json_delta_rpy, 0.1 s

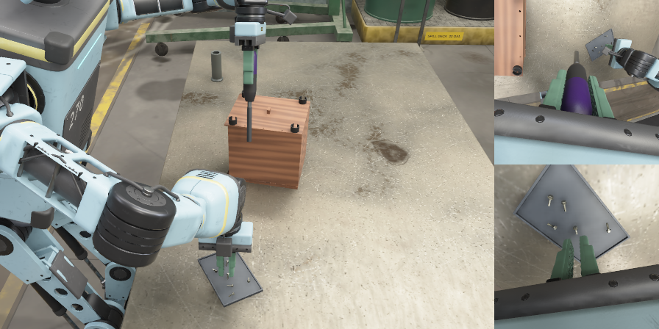R 422 -209 38, -1 -10 -99, 100 -5 0, 11. L 468 69 367, 0 -34 -94, -19 -92 33, 30. Base. Camera 485 -937 881, -2 80 -60, 100 2 0

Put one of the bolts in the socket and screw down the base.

{"right": {"rotation": {"roll": 0.0, "pitch": 0.0, "yaw": -0.5}}, "left": {"grip": 0.00}}
